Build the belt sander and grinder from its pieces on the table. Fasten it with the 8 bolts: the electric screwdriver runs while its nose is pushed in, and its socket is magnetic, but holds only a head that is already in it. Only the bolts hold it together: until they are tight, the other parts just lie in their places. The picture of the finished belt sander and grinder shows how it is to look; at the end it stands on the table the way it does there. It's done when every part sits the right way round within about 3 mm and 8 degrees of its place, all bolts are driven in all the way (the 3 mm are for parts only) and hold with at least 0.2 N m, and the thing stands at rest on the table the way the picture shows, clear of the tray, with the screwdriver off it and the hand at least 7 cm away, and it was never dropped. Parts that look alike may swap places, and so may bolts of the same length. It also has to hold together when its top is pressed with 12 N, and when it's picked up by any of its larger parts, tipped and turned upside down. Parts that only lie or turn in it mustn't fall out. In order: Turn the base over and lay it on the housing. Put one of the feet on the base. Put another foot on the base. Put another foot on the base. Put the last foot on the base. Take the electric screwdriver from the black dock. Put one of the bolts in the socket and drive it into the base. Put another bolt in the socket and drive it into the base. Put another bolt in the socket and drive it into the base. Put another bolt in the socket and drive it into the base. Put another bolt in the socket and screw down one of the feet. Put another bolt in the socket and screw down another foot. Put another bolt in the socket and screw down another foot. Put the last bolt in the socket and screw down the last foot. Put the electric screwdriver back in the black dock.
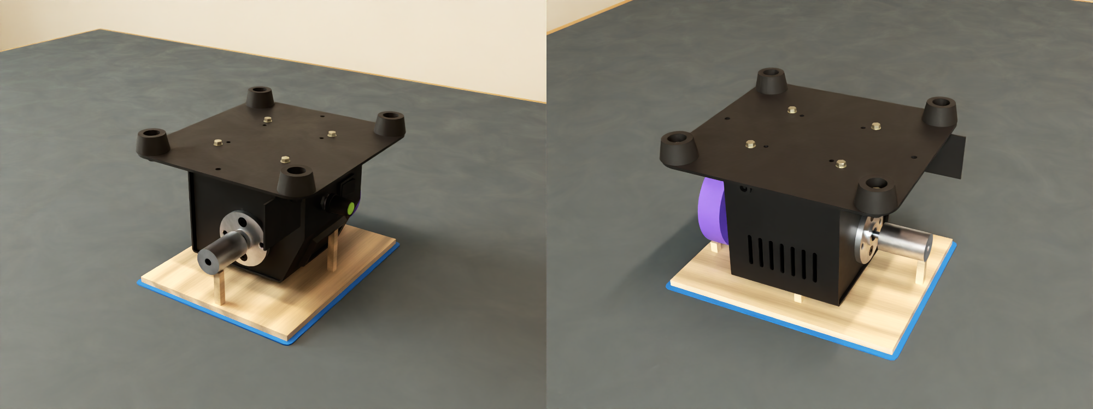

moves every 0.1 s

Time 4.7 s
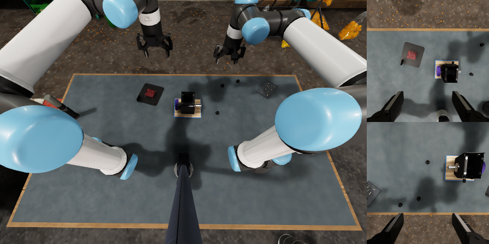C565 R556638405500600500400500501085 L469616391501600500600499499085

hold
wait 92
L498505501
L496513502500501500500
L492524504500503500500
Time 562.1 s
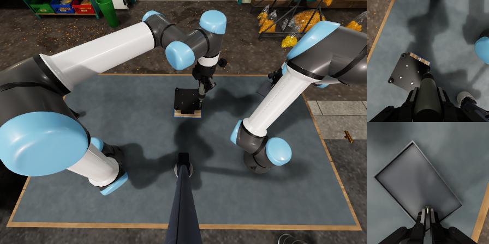C565 R661704422500600499484501599007 L522633361502600500546499411035

R500500500
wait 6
R500500500500500500493
hold
hold
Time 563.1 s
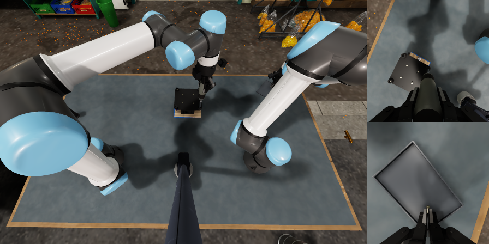C565 R661704422500600499484501599002 L522633361502600500546499411035

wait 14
R500497500 L500496500
R500490501 L500489499
R496484500500500502500 L501482500500498500500
R488482496499500505500 L504480504500492500500
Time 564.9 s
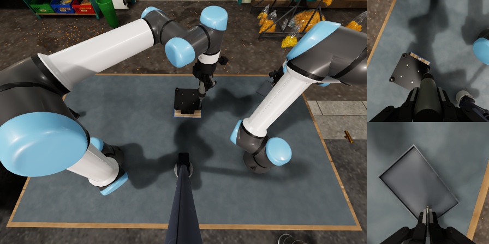C565 R660700422499600500484500599002 L522629361502600501547499412035

R479483492497499509500 L508484508500486500500
R469487489495498513500 L510492509500483500500
R463492488494498515500 L511499508500482500500
R460494488495498516500 L512501508500482500500
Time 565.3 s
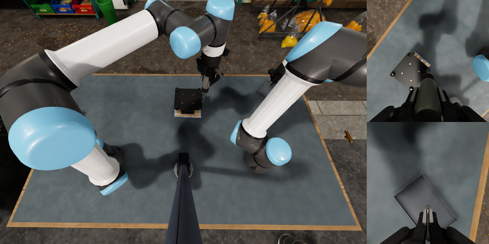C565 R648694418483598494481503598002 L526625364502600501567499426035

R461495488495498517500 L512501508500482500500
R462495487494497517500 L512501508500482500500
R462494487494497517500 L511501508500482500500
R462494487494498517500 L511501509500482500500
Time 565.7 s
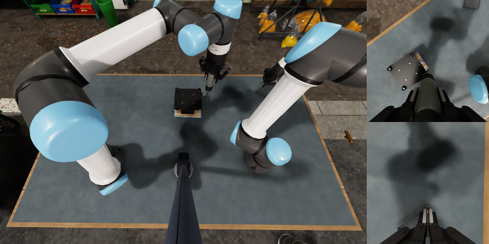C565 R631692412461591486477505597002 L531626368501600501585500447035

R462494487494498517500 L511501509500482499500
R461494486494498518500 L511502508500482499500
R460494485495498518500 L511501508500482500500
R460495485495498518500 L511500507500482500500
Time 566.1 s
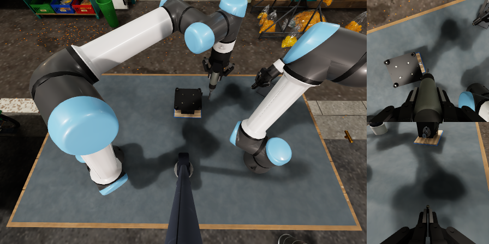C565 R614689406441577477472507596002 L536627371501600501596499472035

R460495485495498517500 L512500507500482500500
R461494486495499517500 L512500508500482500500
R461493487495499518500 L512501509500481500500
R461493488495499518500 L512500509500481499500
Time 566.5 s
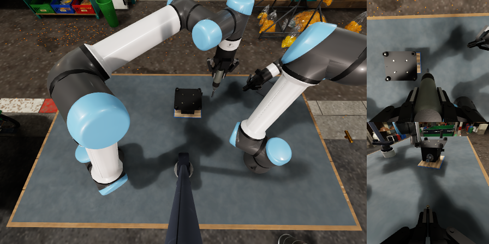C565 R600687401427562472469506595002 L541627374501600501600499496035

R461493488495499517500 L511500509500482500500
R461494488496499517500 L511500509500482500500
R461495488496499518500 L511501509500482500500
R460495487495499518500 L511501509500482500500
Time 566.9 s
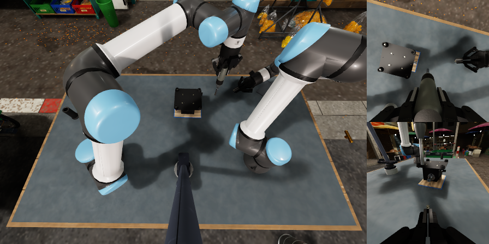C565 R580684395413537467465503594002 L546628379500600500596499527035

R463494487495499517500 L511501509500482500500
R465494489496499516500 L511501508500482500500
R470495491497500514500 L511501508500482500500
R478497493497500510500 L511501508501482500500
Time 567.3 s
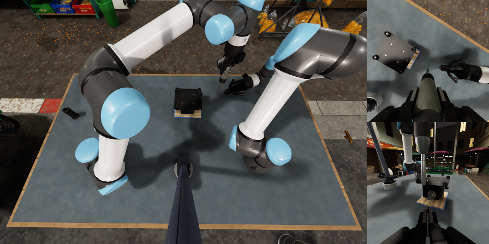C565 R567681391408517464463501593002 L551629382500600500587500549035

R486499495498500507500 L512500508501482500500
R493500498 L512501508500482499500
L511501508500482499500
L511501508500482500500
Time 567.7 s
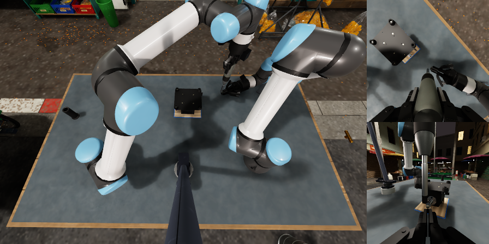C565 R562681389407509464464500593002 L556630386500600501568499574035

L510502507500484500500
L507505505500490500500
L503505502500495500500
L501503500
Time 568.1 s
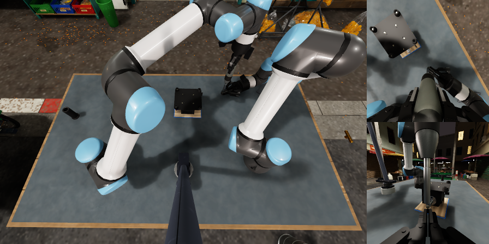C565 R562681389407509464464500593002 L559632388500600500554500584035

R500499500 L500500500
hold
R500500500
hold
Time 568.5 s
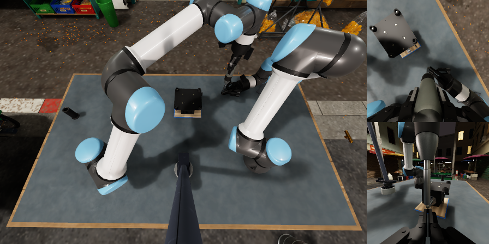C565 R562681389407509464464500593002 L559632388500600500554500584035

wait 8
L500500501
L499502501
L499504501
L500503500
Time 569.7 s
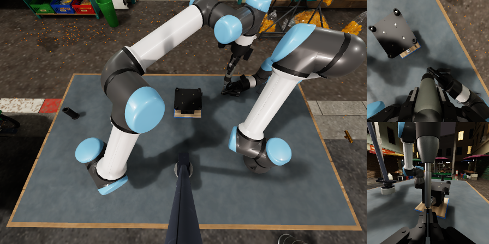C565 R562681389407509464464500593002 L559633388500600500554500584035

L500502500
L499502500
L499501499
L500501498
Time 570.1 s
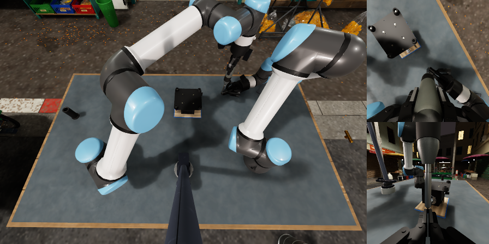C565 R562681389407509464464500593002 L559634388500600500554500584035

L502501498
L503501499
L503501501
L502501503
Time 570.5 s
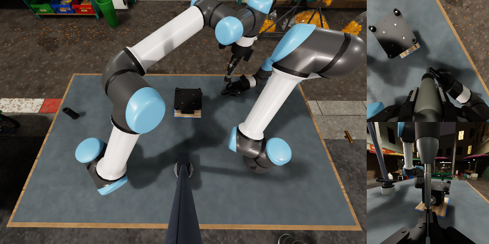C565 R562681389407509464463500593002 L559634388499600501554500584035

L501501504
L499501503
L498501501
L497501499
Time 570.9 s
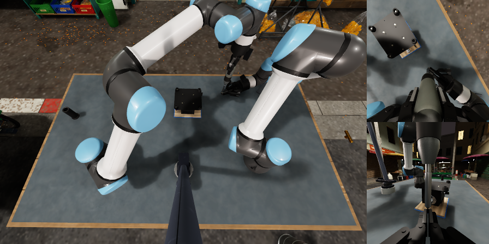C565 R562681389407509464464500593002 L559634389499600499554501584035

L499501497
L501500497
L503500498
L502500500
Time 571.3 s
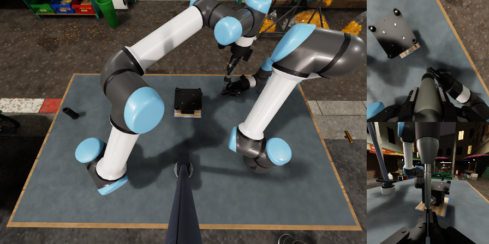C565 R562681389407509464463500593002 L559634388499600501554500584035

hold
L500500501
L500500500500513499500
L501500500500532499500
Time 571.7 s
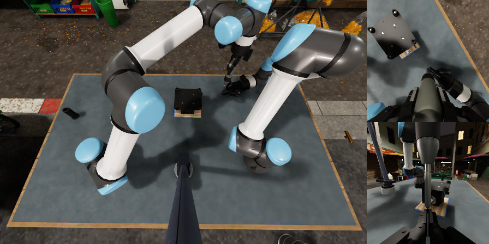C565 R562681389407509464464500593002 L559633388499600501560500580035

L501500499500544500500
L500500499500546499500
L500500499500546499500
L500499500500546500500
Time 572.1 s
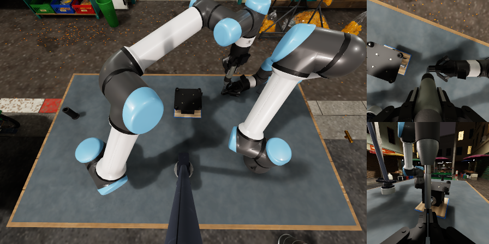C565 R562681389407509464464500593002 L559634388500600502597499525035

L500500500499547500500
L500499500499546499500
L500499500500546499500
L500499499500546499500
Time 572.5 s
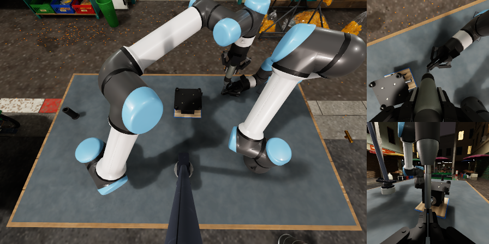C565 R562681389407509464464500593002 L559634388501600502590500457035

L500500500499547499500
L500500500499546500500
L500500500499533500500
L499499501
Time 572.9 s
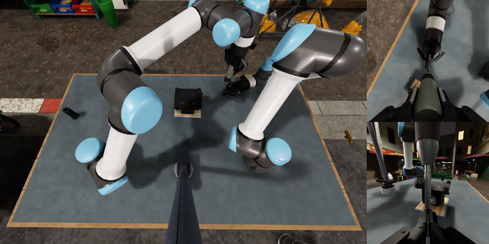C565 R562681389407509464464500593002 L559634388502600501551500414035

hold
L500499501500500499500
L500499500
L500499500500500500500
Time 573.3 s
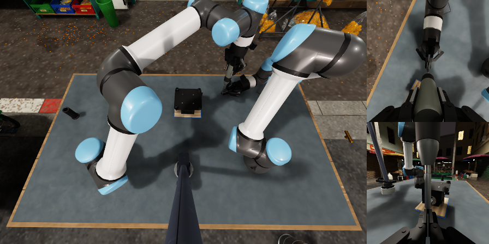C565 R562681389407509464464500593002 L559634388502600501546500411035

hold
hold
L500499500
hold
hold
hold
hold
hold
L500498500
L500497500
hold
L500497500
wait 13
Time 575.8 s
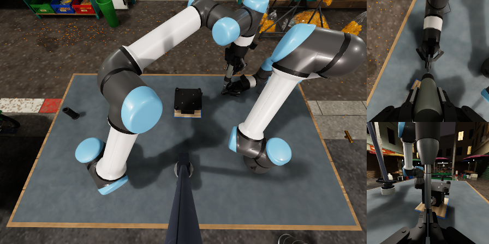C565 R562681389407509464464500593002 L559633388502600501546500411035

hold
hold
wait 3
L500500500
R500500500500500500514
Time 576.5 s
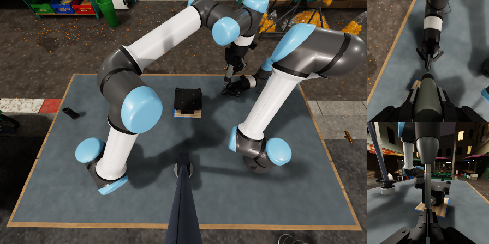C565 R562681389407509464464500593002 L559633388502600501546500411035

R500500500500500500503
R503500501 L500499499
R510499503
R519497506500500500503 L497497500
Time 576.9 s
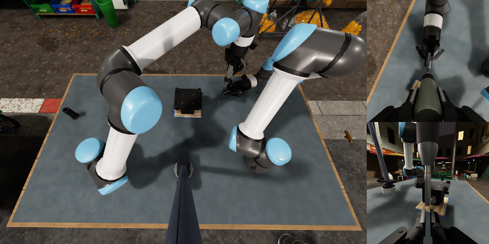C565 R564681390407509464464500593008 L559634388502600501546500411035

R528494509 L492494502
R535490511500500501512 L484492503
R540485515 L474491503
R540483516500499500519 L465490504
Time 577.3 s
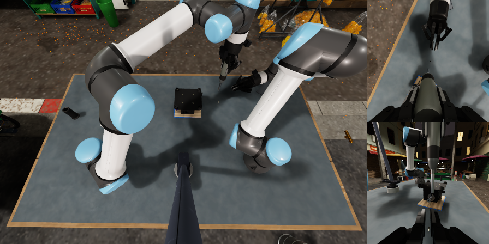C565 R578676395407509464464500593009 L552631389502600501546500411035

R537484515 L459489506
R530487512 L457491507
R521492508499500501503 L457492505
R511495505 L461495503
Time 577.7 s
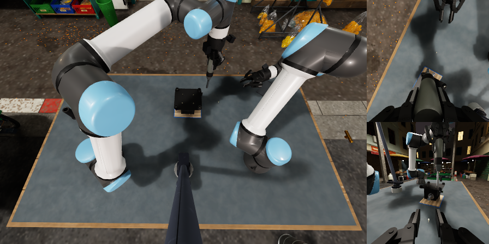C565 R592671400407509464464500593030 L532628392503600501546499411035

L468496503
L478500502
L489504501
R500500500 L496506501
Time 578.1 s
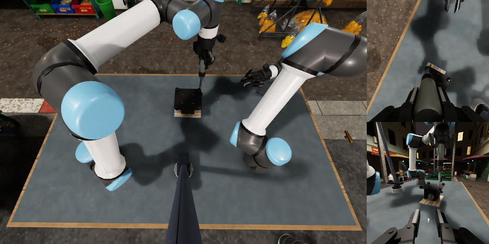C565 R592670400407508464464500593030 L524628392502600501546500411035

hold
hold
hold
hold
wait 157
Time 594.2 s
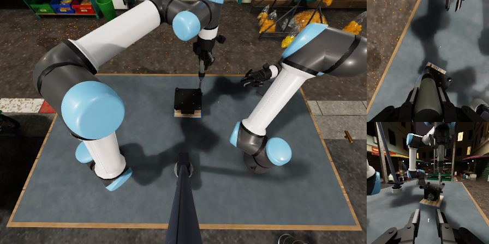C565 R592670400407508464464500593030 L524629392502600501546500411035

R499502500501500499496
R497505499503500494500
R493508497504500489491
R490510496505500486500 L500499500
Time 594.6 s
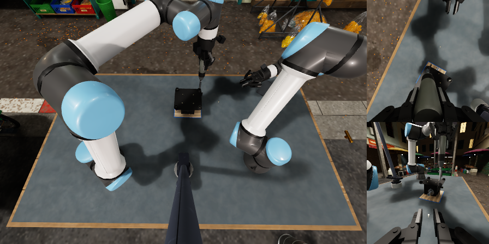C565 R590673400409519464463500593021 L524629393502600501546500411035

R488512496506500484494
R488511497508500482500
R488510497508500481495
R487510496507500481500
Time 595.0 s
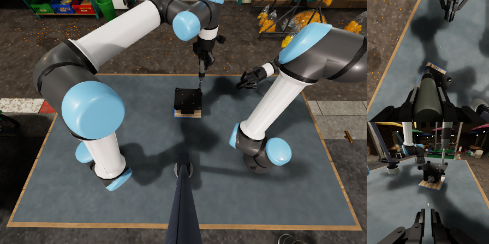C565 R585678398417545467463500593011 L524629392502600501546500411035

R487511495507500482497
R488512496508500482500
R489513496508500482500
R490512495507501482500
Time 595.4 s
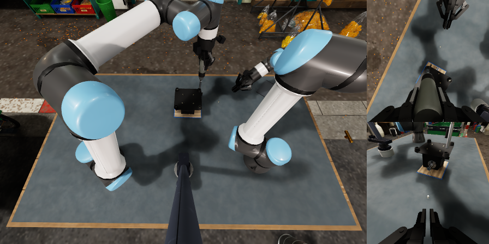C565 R580683397430565472463500593007 L524630392502600501546500411035

R490511495507501482500
R489511495508500482500
R489511495508500482493
R490511495507500482500
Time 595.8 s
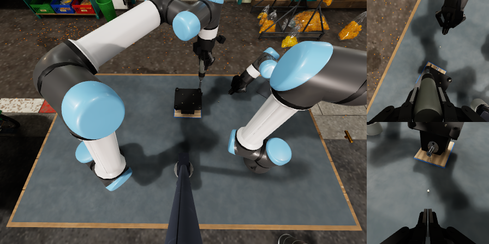C565 R575689394452586481463500593000 L524630392502600501546500411035

R490511495507500482500
R489512496507500482500
R489512496507500482500
R490511496508500482500
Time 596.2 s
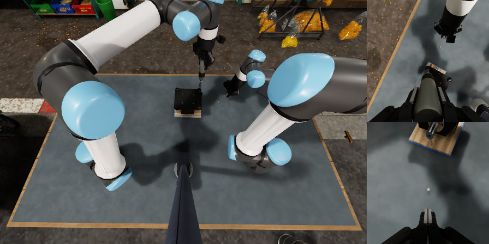C565 R571694393477597490463501593000 L524630392502600501546500411035

R490511495508500483500
R489512495507500484500
R490514496506500486500
R493515497504500491500
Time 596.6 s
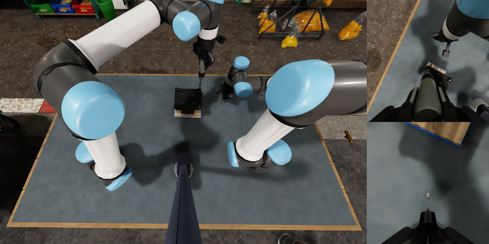C565 R567699391498600499463500593000 L524629392502600501546500411035

R495515498
R495510498500500499500
R495505498
R496501499
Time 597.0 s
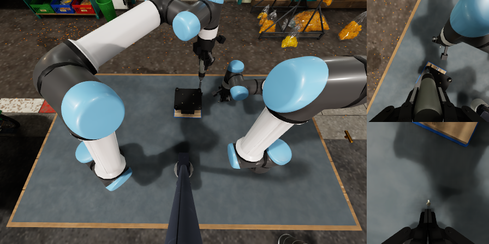C565 R565703390500600499463501593000 L524629392502600501546500411035

R497500499
R497500499
R497500499
R498500498
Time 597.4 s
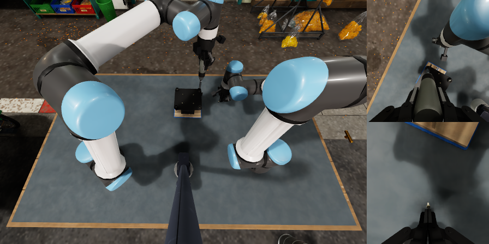C565 R563703390500600500463500593000 L524630392502600501546500411035

R498500498
R497500499
R497499500
R499495500
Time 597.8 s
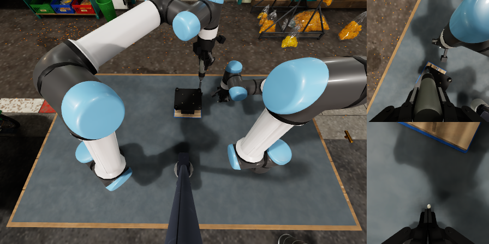C565 R562703389500600499463501593000 L524630392502600501546500411035

R499491500500500500514
R497491499500500500509
R495494498
hold
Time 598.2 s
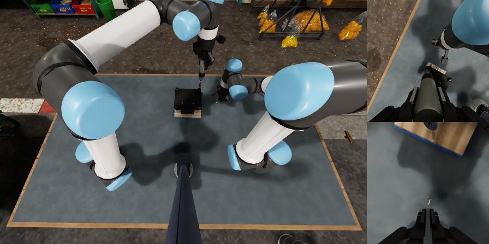C565 R561699389500600500463500593008 L524630392502600501546500411035

hold
hold
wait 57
R499501499500503500500
R497503499500507500500
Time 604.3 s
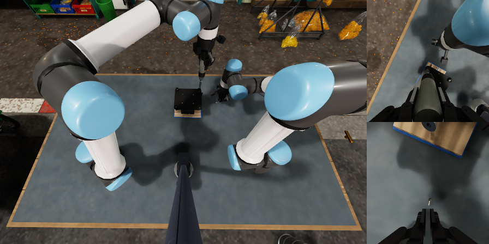C565 R561700388500600500466501594008 L524630392502600501546500411035

R497505500500511500500
R497507500500513500500
R497506500500511500500
R498504500500508500500
